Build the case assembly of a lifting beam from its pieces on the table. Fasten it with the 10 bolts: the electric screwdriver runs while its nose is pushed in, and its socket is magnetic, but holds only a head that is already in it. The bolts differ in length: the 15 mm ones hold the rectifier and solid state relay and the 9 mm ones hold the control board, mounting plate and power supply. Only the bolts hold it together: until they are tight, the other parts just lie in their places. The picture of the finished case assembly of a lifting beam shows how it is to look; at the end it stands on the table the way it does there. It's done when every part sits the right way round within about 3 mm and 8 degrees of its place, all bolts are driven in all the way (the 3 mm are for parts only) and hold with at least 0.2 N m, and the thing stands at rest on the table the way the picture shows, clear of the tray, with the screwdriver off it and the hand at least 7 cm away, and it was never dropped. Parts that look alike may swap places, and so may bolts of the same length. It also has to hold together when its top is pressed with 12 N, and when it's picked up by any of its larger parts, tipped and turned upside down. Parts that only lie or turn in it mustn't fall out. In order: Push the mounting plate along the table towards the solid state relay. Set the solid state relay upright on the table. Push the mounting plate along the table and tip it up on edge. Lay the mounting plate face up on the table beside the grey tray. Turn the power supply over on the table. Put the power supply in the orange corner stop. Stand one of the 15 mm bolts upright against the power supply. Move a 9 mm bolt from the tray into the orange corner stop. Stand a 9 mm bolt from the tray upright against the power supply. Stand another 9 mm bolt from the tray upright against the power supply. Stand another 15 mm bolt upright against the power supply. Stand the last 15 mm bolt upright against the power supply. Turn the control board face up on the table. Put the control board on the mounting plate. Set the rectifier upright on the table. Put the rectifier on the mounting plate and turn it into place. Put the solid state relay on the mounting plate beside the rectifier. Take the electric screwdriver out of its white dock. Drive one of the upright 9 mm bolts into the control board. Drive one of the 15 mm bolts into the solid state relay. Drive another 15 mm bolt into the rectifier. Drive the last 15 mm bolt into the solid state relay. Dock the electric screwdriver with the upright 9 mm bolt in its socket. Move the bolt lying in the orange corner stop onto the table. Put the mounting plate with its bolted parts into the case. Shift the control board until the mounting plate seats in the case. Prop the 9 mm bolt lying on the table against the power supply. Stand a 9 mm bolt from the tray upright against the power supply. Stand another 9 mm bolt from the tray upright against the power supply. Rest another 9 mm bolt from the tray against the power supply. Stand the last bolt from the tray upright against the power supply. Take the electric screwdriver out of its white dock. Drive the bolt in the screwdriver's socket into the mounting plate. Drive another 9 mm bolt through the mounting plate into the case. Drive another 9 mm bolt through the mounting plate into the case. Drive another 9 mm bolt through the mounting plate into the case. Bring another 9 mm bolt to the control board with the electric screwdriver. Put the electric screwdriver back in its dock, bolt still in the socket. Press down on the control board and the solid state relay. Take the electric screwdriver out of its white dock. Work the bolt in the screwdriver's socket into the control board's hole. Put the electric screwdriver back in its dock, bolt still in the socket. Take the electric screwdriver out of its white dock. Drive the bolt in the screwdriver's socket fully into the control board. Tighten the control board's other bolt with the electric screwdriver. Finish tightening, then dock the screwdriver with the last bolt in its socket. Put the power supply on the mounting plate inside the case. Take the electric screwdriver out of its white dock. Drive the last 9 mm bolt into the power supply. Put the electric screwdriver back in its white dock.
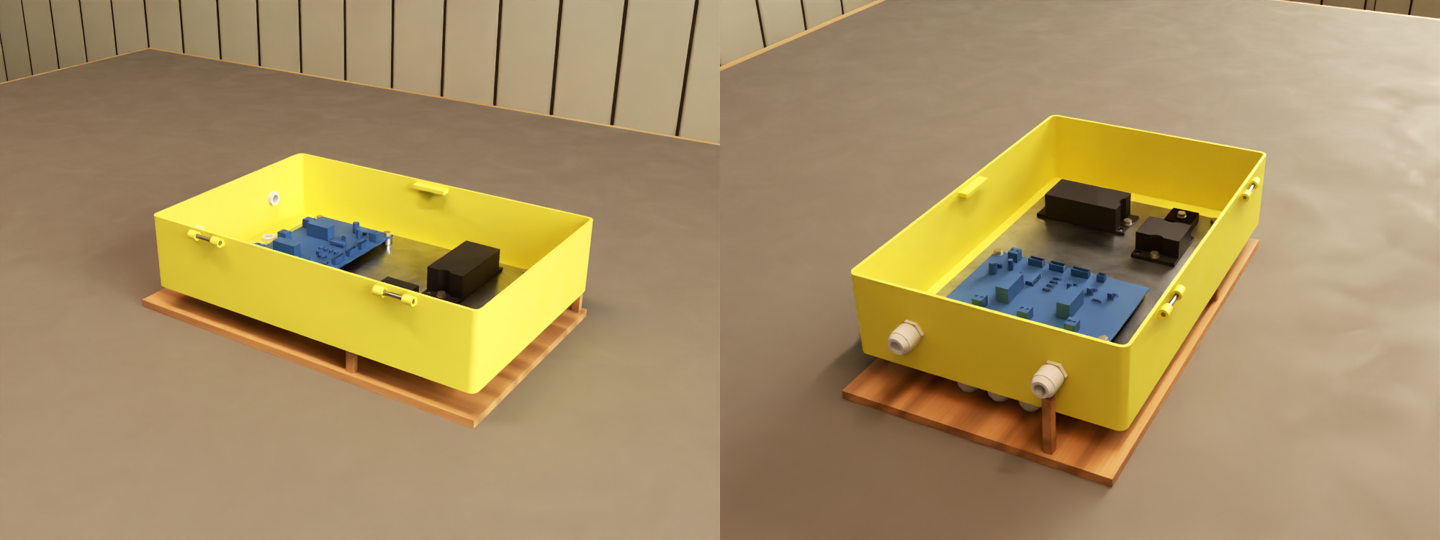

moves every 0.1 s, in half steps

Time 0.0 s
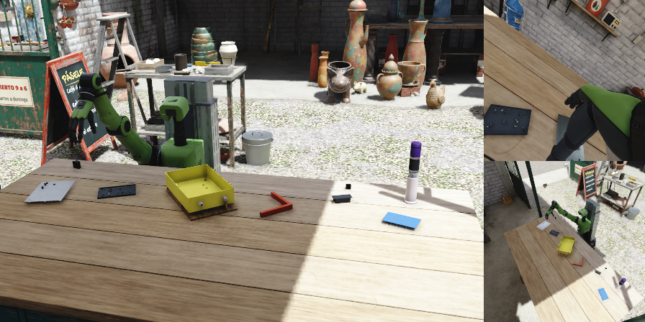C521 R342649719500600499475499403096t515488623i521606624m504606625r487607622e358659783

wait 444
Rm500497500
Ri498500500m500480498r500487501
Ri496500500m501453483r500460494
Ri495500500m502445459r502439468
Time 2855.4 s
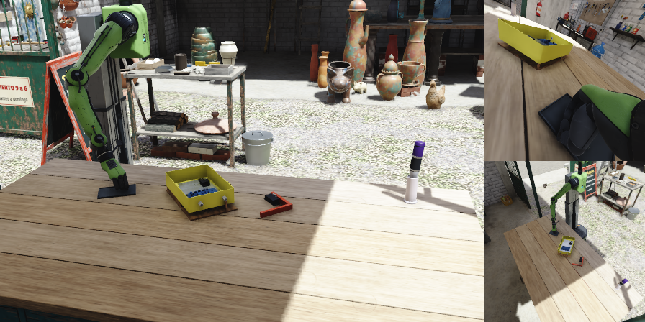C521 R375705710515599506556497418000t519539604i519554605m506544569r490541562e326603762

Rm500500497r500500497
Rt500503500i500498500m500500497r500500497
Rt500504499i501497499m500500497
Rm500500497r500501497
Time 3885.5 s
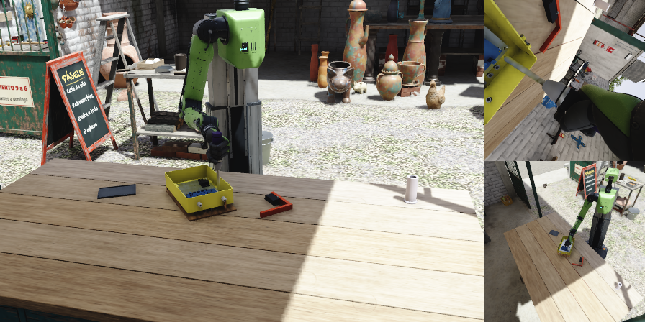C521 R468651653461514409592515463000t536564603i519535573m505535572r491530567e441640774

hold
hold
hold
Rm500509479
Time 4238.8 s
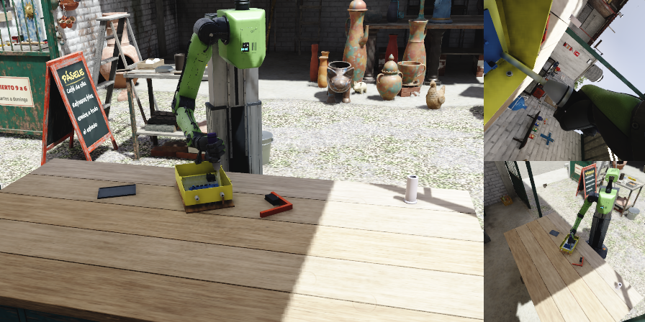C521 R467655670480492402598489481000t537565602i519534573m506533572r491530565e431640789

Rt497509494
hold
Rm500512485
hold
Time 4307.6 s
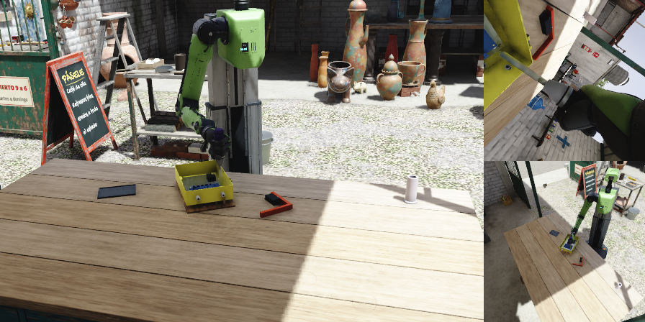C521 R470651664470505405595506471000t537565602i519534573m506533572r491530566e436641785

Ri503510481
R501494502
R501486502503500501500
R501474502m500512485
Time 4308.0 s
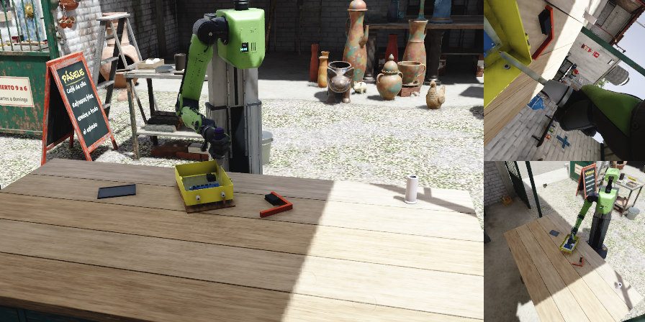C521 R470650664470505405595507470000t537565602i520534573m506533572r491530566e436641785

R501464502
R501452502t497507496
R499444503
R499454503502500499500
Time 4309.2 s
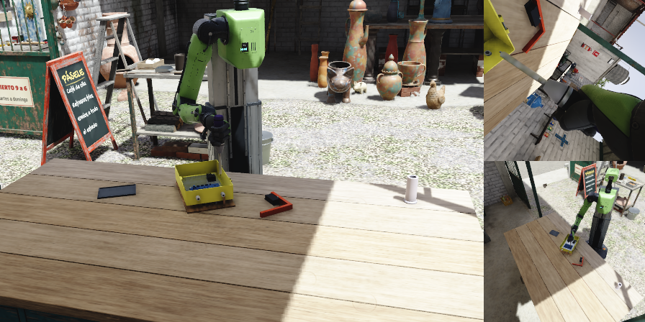C521 R471638664469505405595507470000t537565602i520534573m506533572r491530566e433640783

R499464503e499460503
R499450503e499446503
R500442504e499440503
R500434504e499434503
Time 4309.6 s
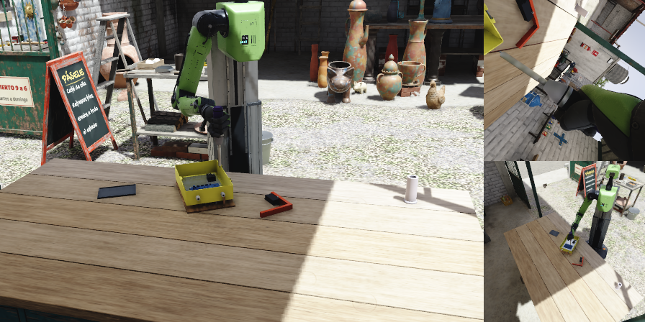C521 R470629664469505405595507470000t537565602i519534573m506533572r491530566e432631783

R499432503e502426504
R501430502e503418505
R501434502e506414508
R502442504e507414510
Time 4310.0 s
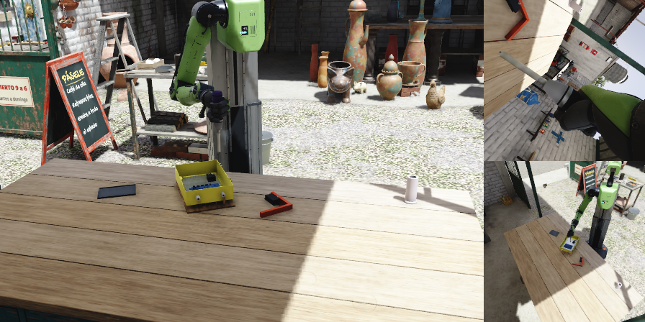C521 R470615664469505405595507469000t537565602i519534573m506533572r491530566e432620782

R501452502e508420512
R499466503t497506496e508430512
R499482503e508448512
Re507466510
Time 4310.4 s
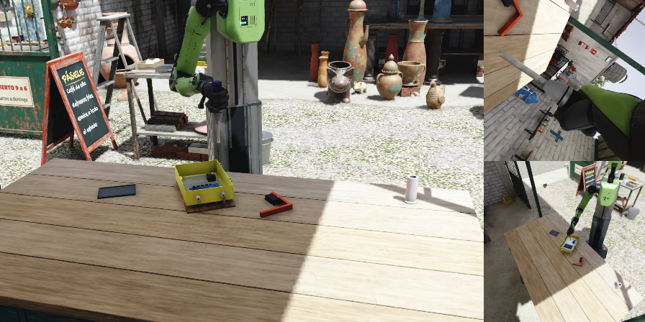C521 R470607664469505405595507470000t537565601i519534573m506533572r491530566e432611782

hold
hold
Ri503510481
hold
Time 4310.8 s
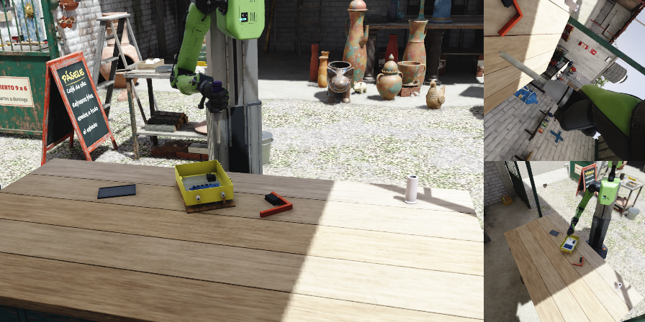C521 R470608664469505405595507470000t537566601i519534573m506533572r491530566e433609783

hold
Rt497506497
R501496502
R501482493497500504500
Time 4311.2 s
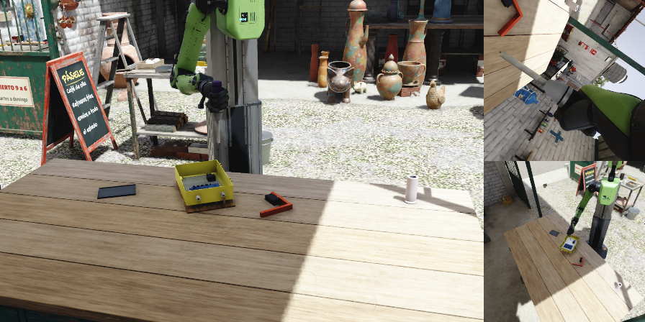C521 R470607664469505405595507470000t537565602i520534573m506533572r491530566e433609783

R500462480494500505500
R501440469488500508500
R499426461486500509500
R498414459483502510500
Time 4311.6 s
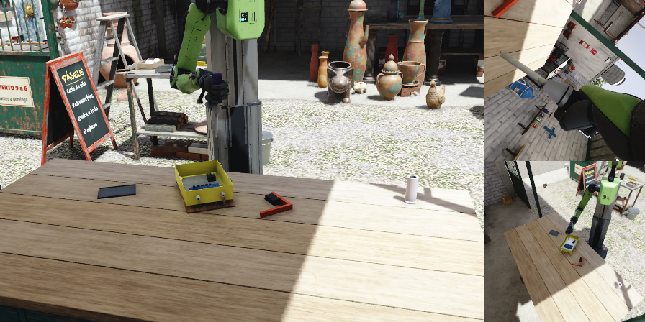C521 R470596657469495405594509469000t537565602i520534573m506533572r491530566e434607776

R496406460481502511500
R495402462481502511500
R495400465481504511500
R494398468481504511500r498513487
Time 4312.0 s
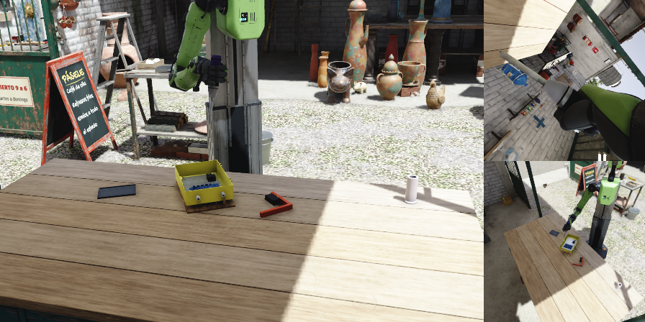C521 R469576649468479408593512465000t537565602i520534573m506533572r491530566e434604765

R494396469481504511500
R493396472481506511500
R492396477481506511500
R490394483481506511500
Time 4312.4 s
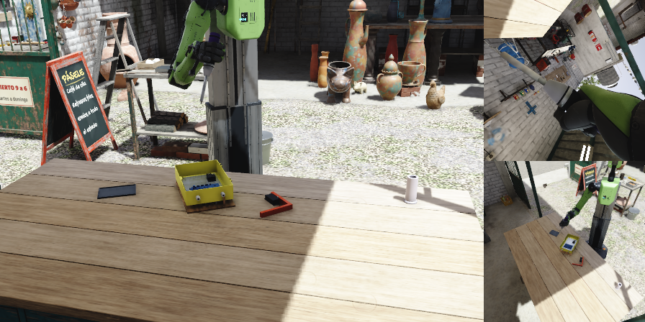C521 R468554643467463413590514459000t537565602i520534573m506533572r491530565e435599754

R489394485483508510500
R488394488482508509500t498506497i502510481r499514488
R486394493482508509500
R486394498483508510500
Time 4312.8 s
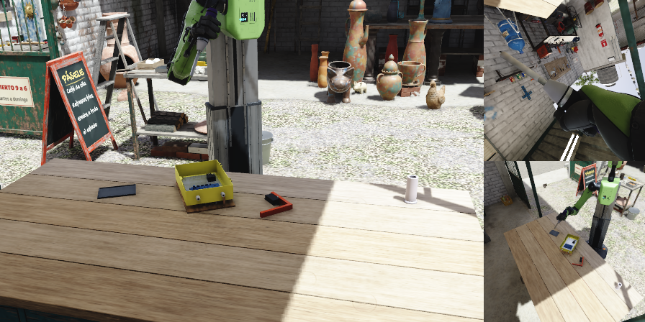C521 R465532640465449421587515452000t537565602i519534573m506533572r491530566e436592745

R486392502482508509500
R483394506482510509500t497506496
R479394508482510509500
R478394510482510509500
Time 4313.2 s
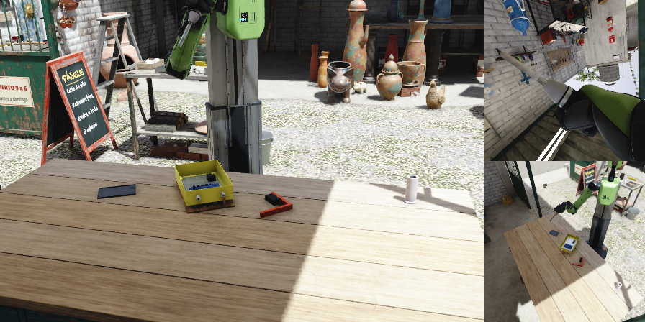C521 R461510641464437431582513445000t537565602i519534573m506533572r491530566e436584736

R478394515482512509500m499512485
R478396519484512508500
R476396525484512508500
R475398527484512508500m500512485
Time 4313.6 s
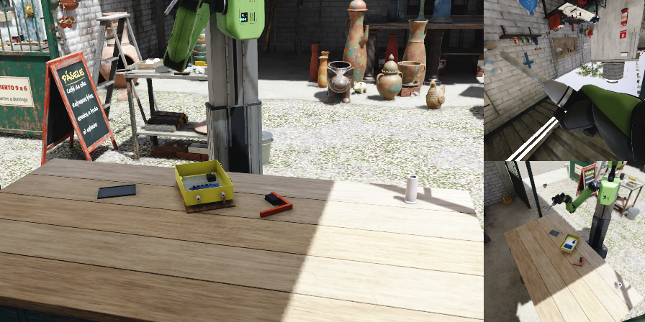C521 R456489645463427443576510436000t537565602i519534573m505533572r491530566e436576730

R473398533483512506500
R472400535483512506500
R471402538483514506500
R470402541485514505500
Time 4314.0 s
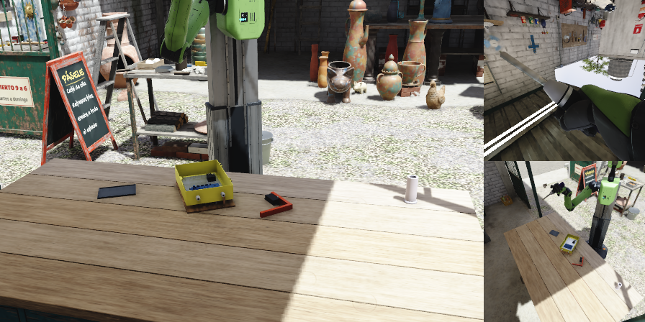C521 R450468652462419457570505428000t537565602i519534573m505533572r491530566e435566724

R468404544485514505500i503510481
R468406548485514505500
R467410551484514503500
R466410554484514503500
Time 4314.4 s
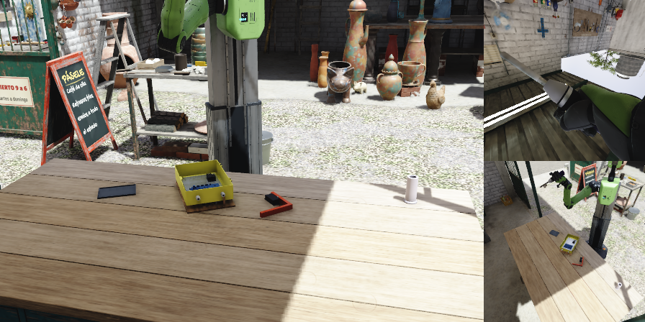C521 R443449662460413470562499421000t537565602i520534573m505533572r491530566e434556720

R465414556484516503500
R465416561486516502500
R464418564486516502500
R463420566486516502500m500512485r499514489
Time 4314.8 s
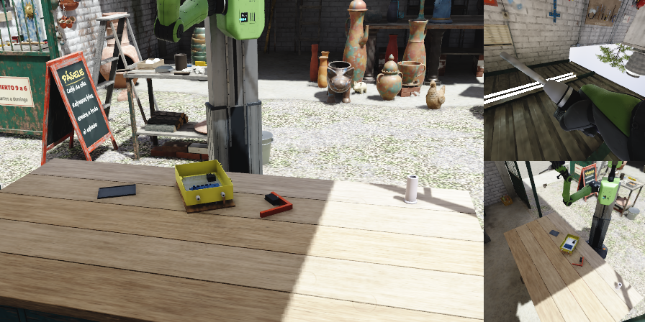C521 R436432675459410485552491415000t537565602i520534573m505533572r491530566e432546718

R460424570485516501500t497505497
R459428572485516501500
R458430575487516500500
R458432580487516500500
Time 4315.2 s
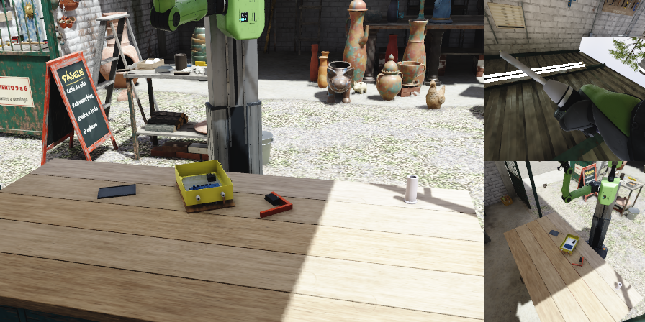C521 R427418689459409499542482411000t537565602i520534573m505533572r491530566e430536718

R459434581487516500500
R458438584486516498500
R455442583488518497500
R455448583488518497500
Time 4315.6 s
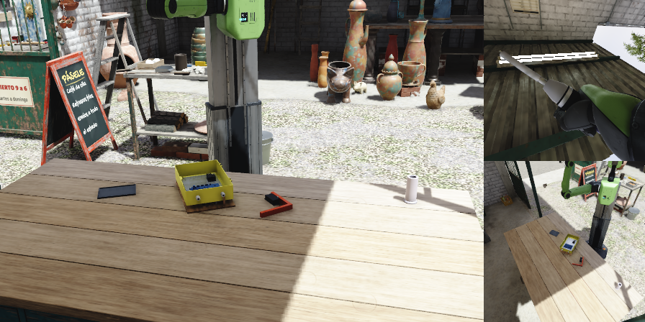C521 R418406707459410513531473409000t537565602i520534573m505533572r491530566e428526718

R454452581488516497500
R459458577489514496500
R466464569489512496500r498513488
R474474557492510497500
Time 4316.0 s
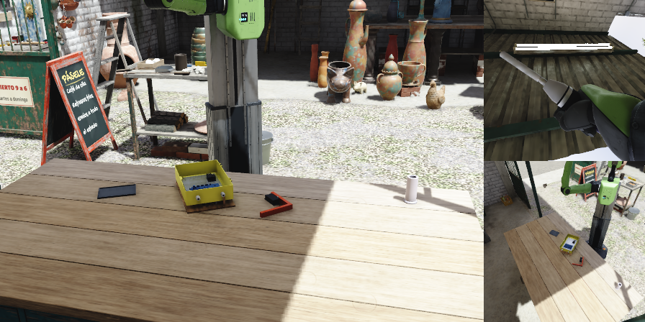C521 R410398722458412524520466408000t537565602i520534573m505533572r491530566e425518720

R478480543495508498500t497505498
R486486527
R493492512497502499500
hold
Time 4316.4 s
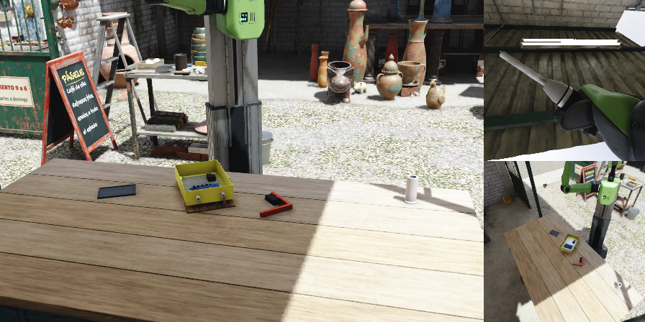C521 R407396728458413528516463409000t537565602i520534573m505533572r491530566e424515721

hold
Rr499514488
R501496502498500501500i502510481
hold
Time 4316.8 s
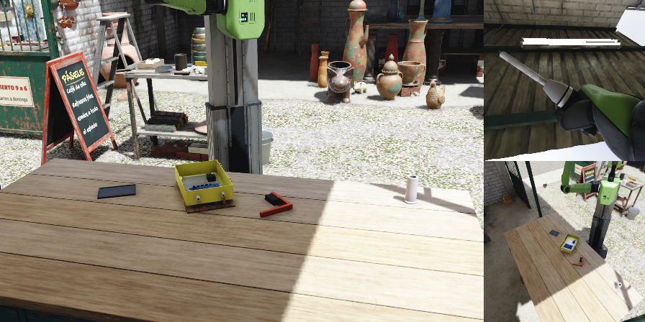C521 R407396728459413528516463409000t537565602i520534573m505533572r491530566e424515721

hold
Rt497506496
hold
R502498504
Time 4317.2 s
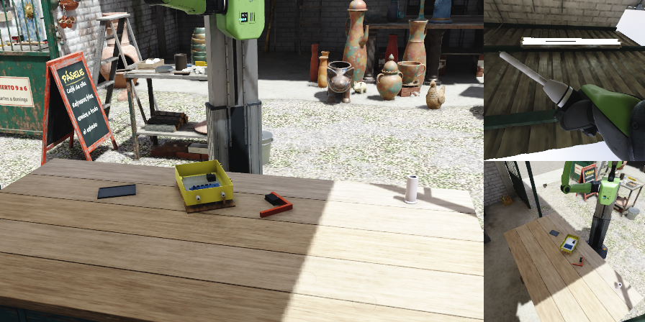C521 R407396728459413528516462409000t537565602i519534573m505533572r491530566e424515721

hold
Rt497505497
hold
Rm501512485
